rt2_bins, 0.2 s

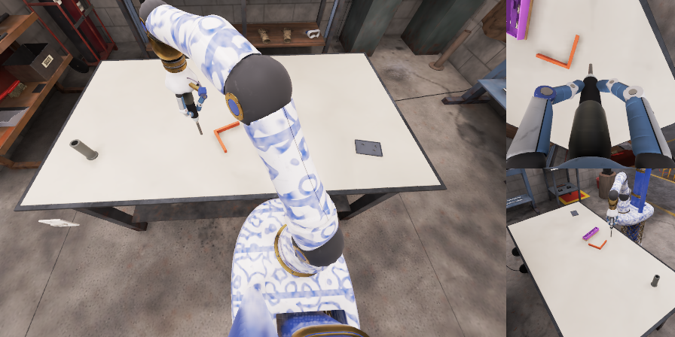R 491 330 251, 1 1 -100, -31 95 0, 23, tips 0 -19 146, 17 9 146, -17 10 147. Base. Camera 5 148 700, 48 -2 -88, -5 -100 0

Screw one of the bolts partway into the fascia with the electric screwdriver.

0 128 128 128 128 128 128 241 128 128 128 128 128 128 128 128 128 128 97 128
